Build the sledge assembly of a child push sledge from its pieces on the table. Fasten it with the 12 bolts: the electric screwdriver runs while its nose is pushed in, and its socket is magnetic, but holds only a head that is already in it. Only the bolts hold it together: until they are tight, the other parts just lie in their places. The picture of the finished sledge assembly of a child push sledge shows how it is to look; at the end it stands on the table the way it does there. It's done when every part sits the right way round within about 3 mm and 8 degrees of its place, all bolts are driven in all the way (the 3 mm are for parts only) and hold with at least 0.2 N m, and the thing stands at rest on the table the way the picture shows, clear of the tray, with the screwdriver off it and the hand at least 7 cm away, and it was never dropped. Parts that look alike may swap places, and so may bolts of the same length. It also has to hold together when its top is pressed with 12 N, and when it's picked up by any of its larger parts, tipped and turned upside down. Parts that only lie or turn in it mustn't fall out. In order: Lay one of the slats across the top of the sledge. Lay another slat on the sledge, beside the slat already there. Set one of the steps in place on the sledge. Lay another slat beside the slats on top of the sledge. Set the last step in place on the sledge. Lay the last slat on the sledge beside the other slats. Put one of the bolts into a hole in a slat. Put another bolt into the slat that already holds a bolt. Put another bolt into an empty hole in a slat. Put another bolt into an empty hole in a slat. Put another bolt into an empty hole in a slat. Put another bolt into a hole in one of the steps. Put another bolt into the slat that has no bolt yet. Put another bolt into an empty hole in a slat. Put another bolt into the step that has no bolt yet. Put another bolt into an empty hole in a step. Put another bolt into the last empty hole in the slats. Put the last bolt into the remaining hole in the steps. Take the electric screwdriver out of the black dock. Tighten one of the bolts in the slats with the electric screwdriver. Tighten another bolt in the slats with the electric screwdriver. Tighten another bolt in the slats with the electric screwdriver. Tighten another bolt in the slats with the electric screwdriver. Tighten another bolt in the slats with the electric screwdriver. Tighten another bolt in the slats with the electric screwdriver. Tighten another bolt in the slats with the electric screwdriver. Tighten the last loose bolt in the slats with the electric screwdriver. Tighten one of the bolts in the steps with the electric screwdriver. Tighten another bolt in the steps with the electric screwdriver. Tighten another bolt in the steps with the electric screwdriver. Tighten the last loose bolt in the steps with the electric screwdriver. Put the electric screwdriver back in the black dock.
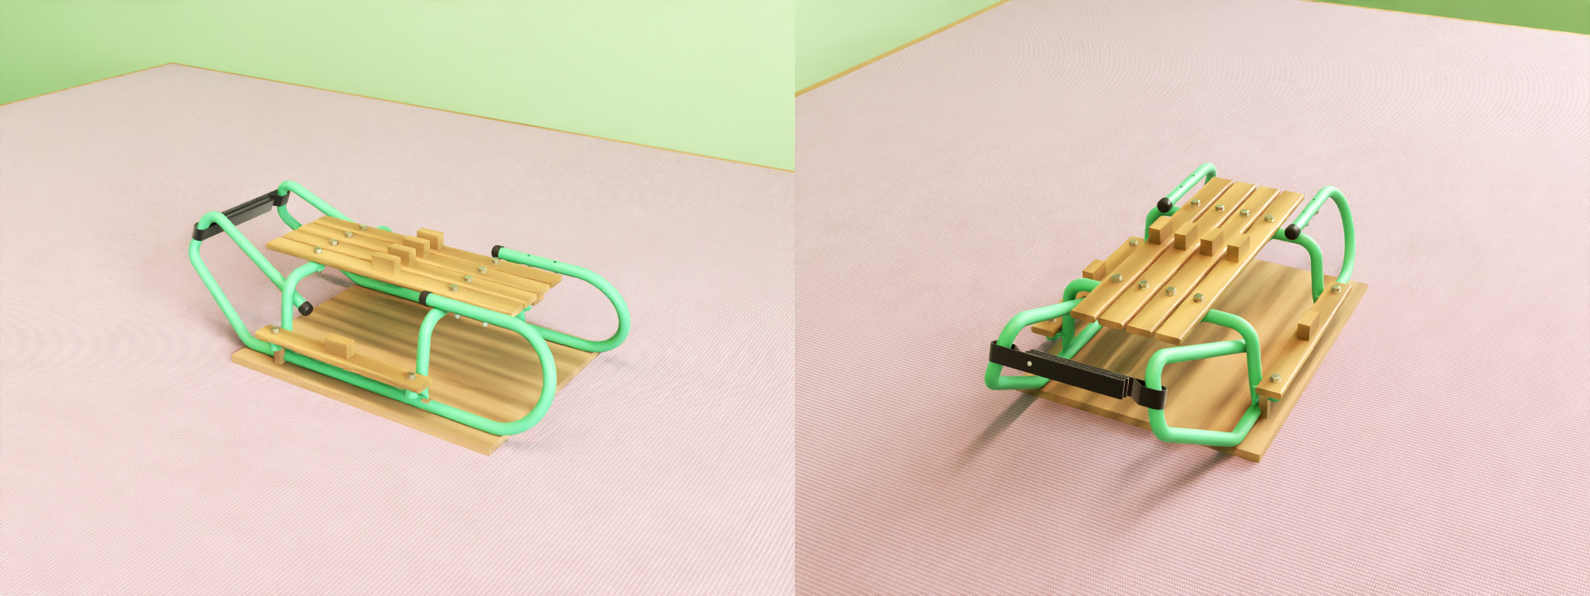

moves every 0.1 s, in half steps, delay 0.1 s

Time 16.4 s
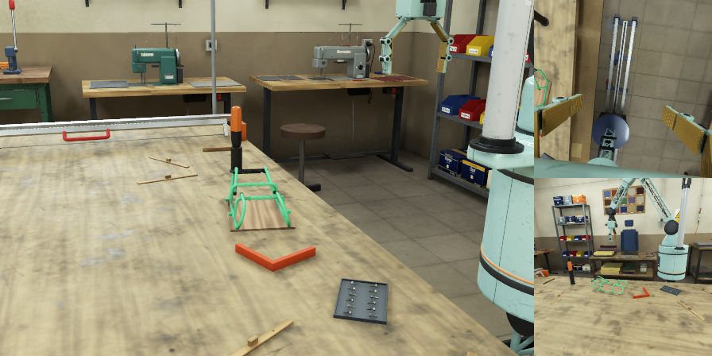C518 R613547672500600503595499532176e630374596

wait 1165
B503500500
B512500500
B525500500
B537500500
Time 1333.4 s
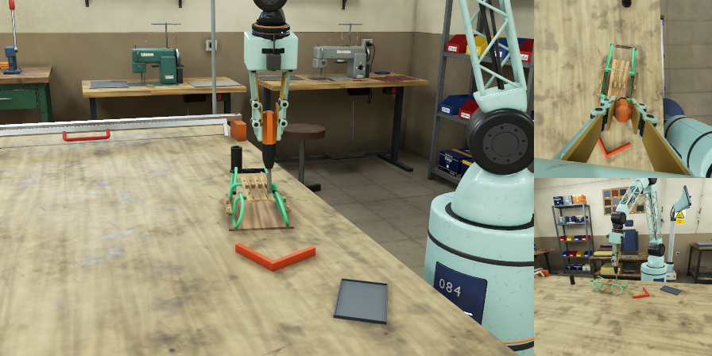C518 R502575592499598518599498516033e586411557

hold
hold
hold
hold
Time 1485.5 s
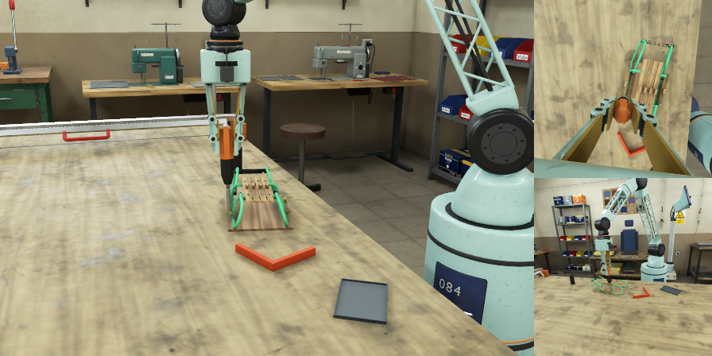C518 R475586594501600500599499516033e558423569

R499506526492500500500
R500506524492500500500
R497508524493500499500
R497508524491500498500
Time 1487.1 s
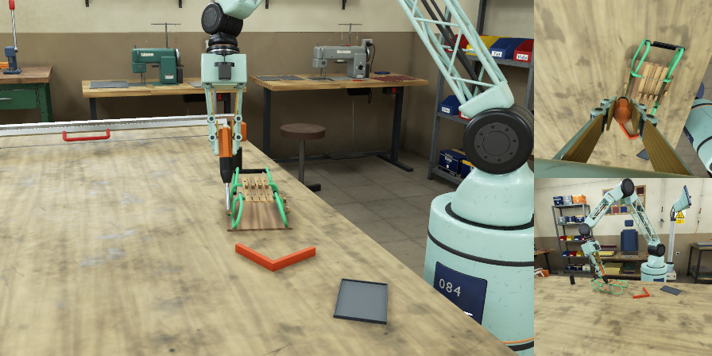C518 R473589607504595470599501515033e549434591

R501450501
R500446500
R504446504
R511450512
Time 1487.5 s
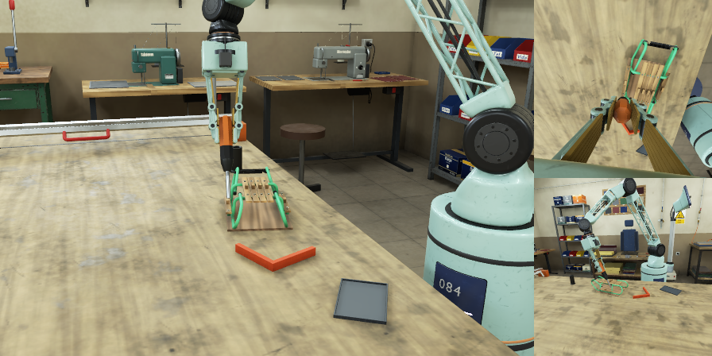C518 R474579607503595470599501515033e554430588

R527466527500500500500
R540486539
R549494547503500500500
R551496548
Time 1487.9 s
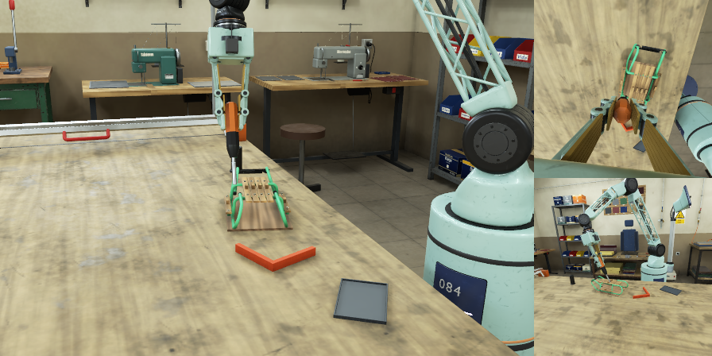C518 R479573612503595470599502515033e559427589

R552496547504500498500
R551496548504500498500
R551494545504498498500
R549494547507498498500
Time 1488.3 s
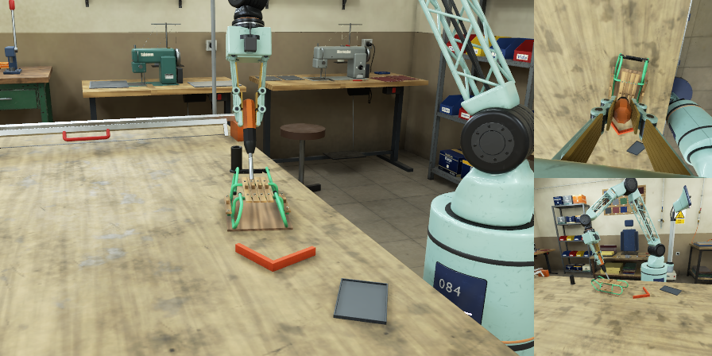C518 R492572624502596472599502515033e568425592

R549496547
R551496548504500498500
R549500547504500498500
R546504544504500498500
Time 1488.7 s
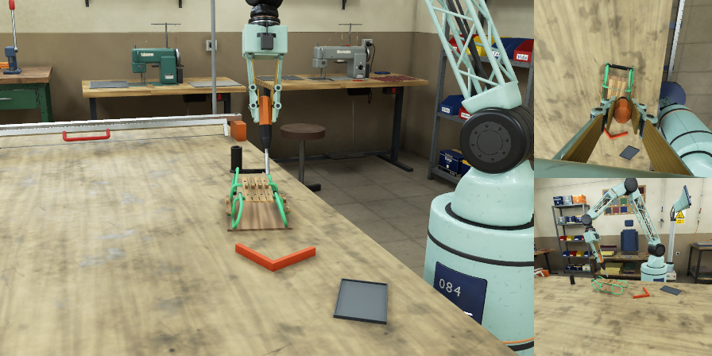C518 R502572634502597475599502515033e574423595

R531522531
R514542515
R503550503
R500540500
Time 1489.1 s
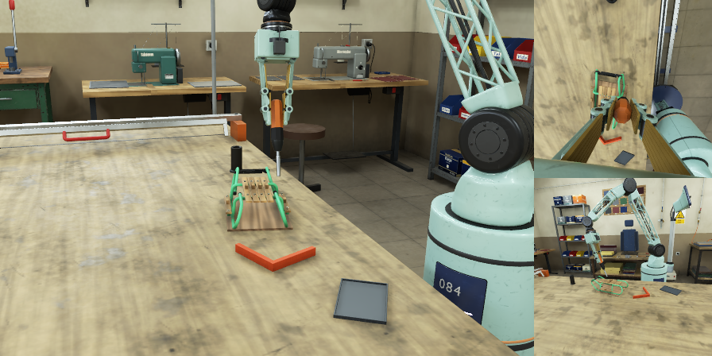C518 R508579639502597476599502515033e573425599

R499524499
R500512500
R500506500
hold
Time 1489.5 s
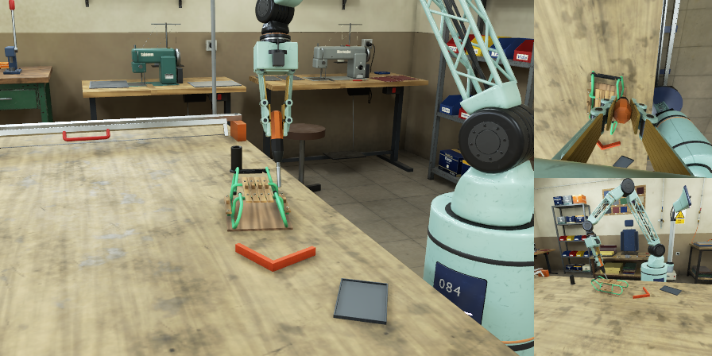C518 R508584639502597477599501515033e571426601

hold
hold
R500498500500500500500
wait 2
R501496501
hold
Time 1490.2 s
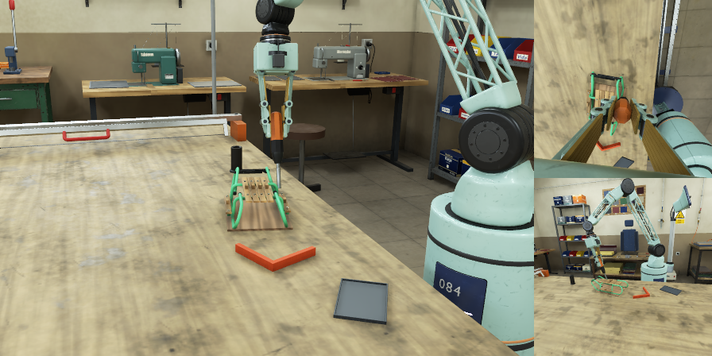C518 R508584639502597477599501515033e571426600

hold
hold
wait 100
R503500494
R506502487
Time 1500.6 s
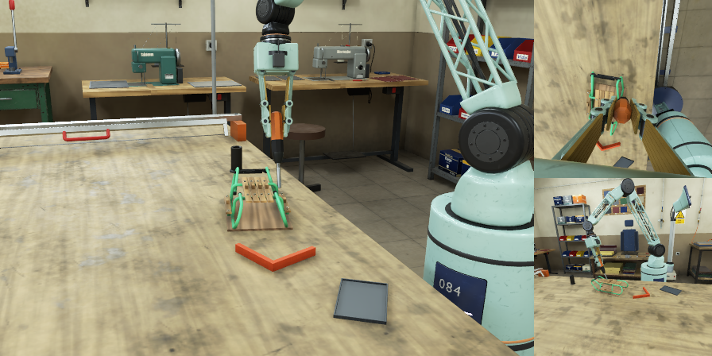C518 R508584639502597477599501515033e571426600

R508504485
R506504487
R504504493
R501502496
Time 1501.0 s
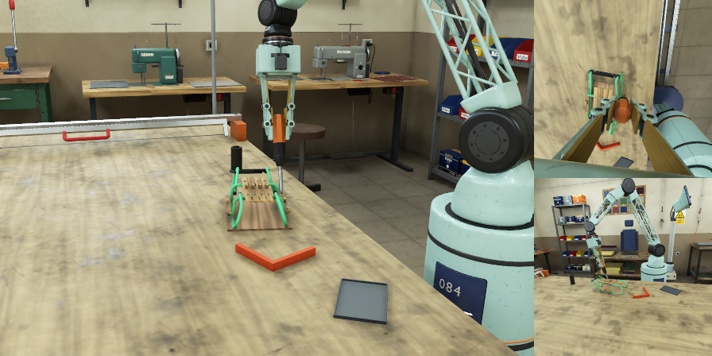C518 R510586636502597477599501515033e572425599

R500502500
hold
R501500499
R500498497
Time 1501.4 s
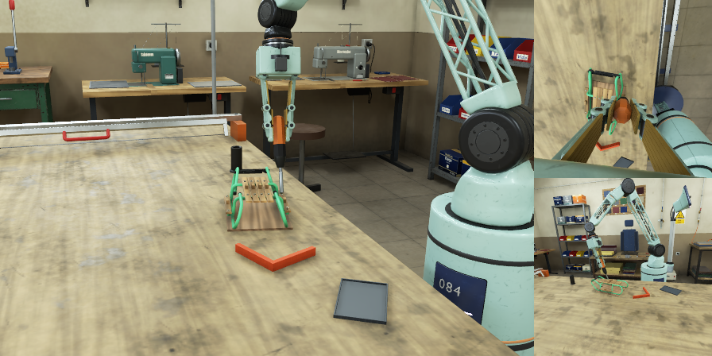C518 R510587636502597477599501515033e571426599

R500498497
R500498497
R501496493503500500500
R502496489506500500500
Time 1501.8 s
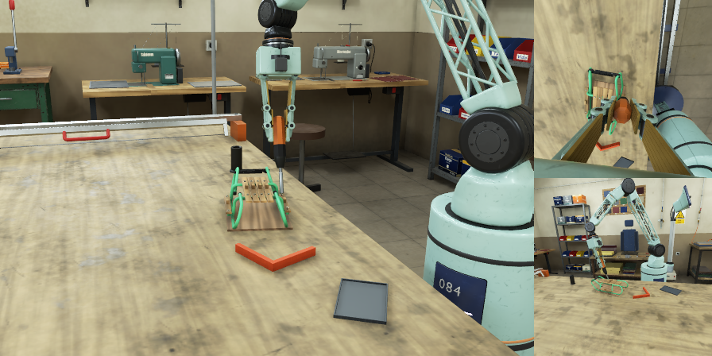C518 R510587635502598478599501515033e572425598

R503494481510500501500
R504492477513500501500
R504492474513500501500
R503494476514498499500
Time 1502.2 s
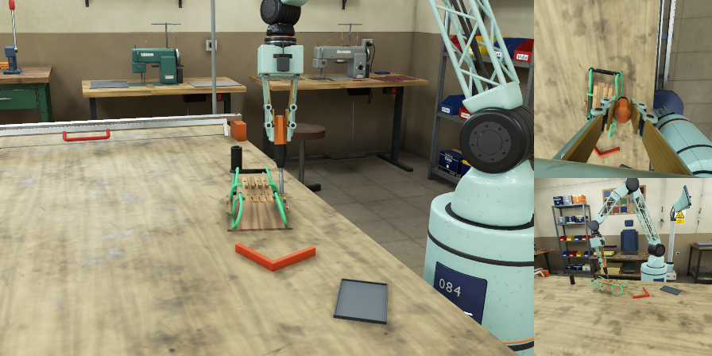C518 R511585631501599487599501515033e575422592

R503494476514498499500
R504496474514500499500
R503494473513500501500
R504496474513500501500
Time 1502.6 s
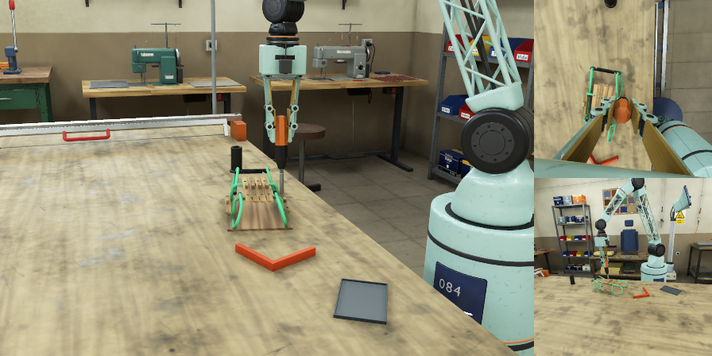C518 R511584626500600501599500515033e579417582

R503496476511500499500
R502498477511500499500
R502498480510500498500
R502498486507500498500
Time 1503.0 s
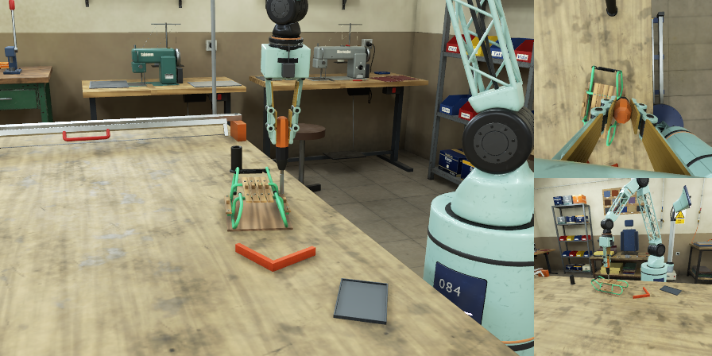C518 R512584620499599513599499515033e582414572

R500500494504500498500
hold
R499500504
hold
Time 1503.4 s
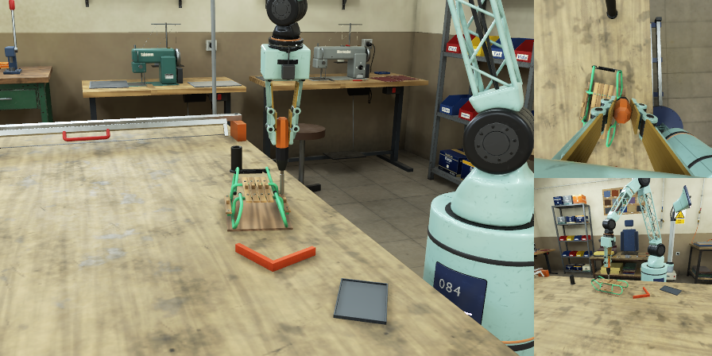C518 R512584620499599515599499515033e582414571

hold
hold
R500502500
hold
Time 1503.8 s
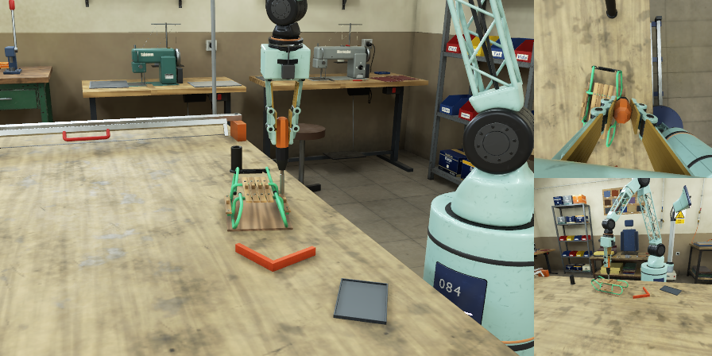C518 R512584620499599515599499515033e582414572

hold
hold
hold
hold
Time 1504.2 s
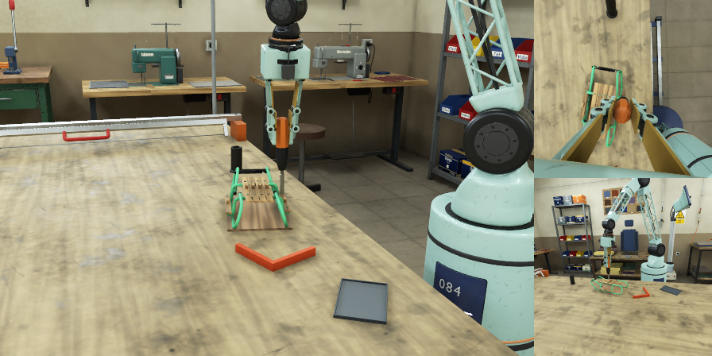C518 R512584620499599515599499515033e582414572

hold
hold
hold
hold
hold
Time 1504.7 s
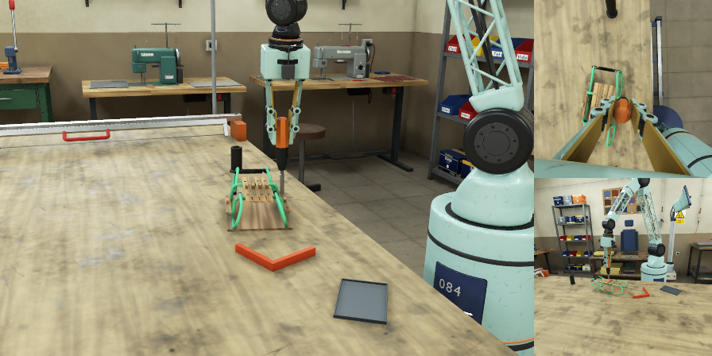C518 R512584620499599515599499515033e582414572

hold
hold
hold
hold
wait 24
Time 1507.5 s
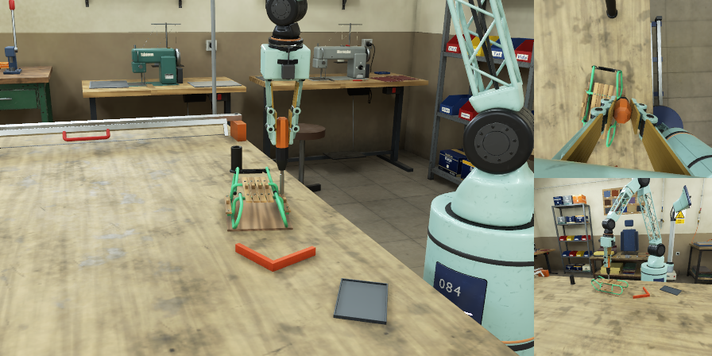C518 R512584620499599515599499515033e582414572

hold
hold
hold
hold
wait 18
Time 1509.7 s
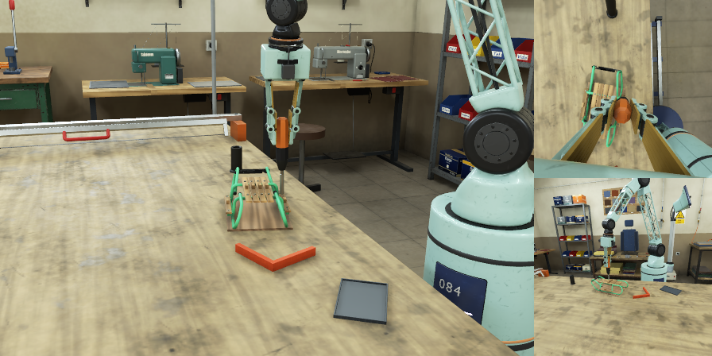C518 R512584620499599515599499515033e582414572

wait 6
R500500500
hold
R499500499
hold
R497500500
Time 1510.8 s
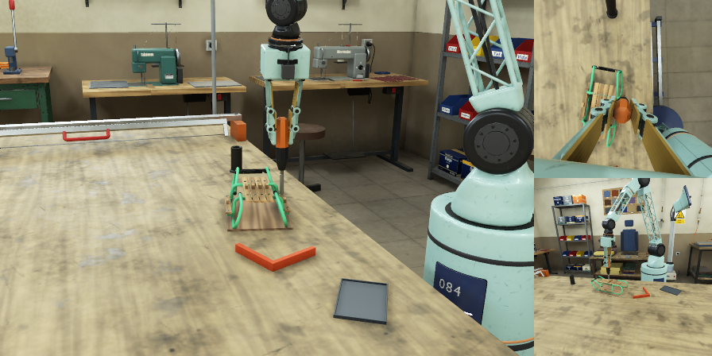C518 R511584620499599515599499515033e582414571

R500500500
hold
R503500500
R504500501
